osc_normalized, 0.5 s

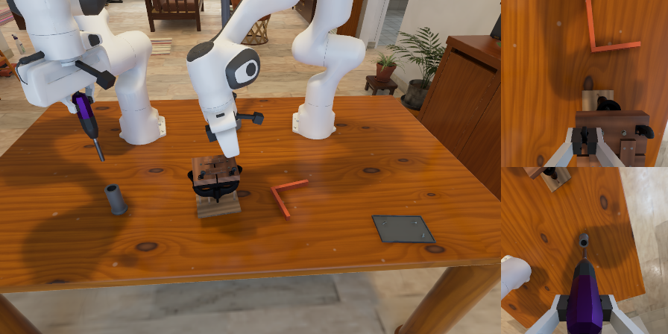R 479 -334 358, 1 0 -100, 92 -39 1, 32. L 421 3 183, -3 22 -97, 99 12 0, 6. Camera 1118 3 669, -78 6 -63, 7 100 1

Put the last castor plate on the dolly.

[0.000, 0.000, 0.000, 0.000, 0.000, 0.000, 0.41, 0.002, -0.023, 0.005, 0.495, 0.051, -0.006, 0.92]
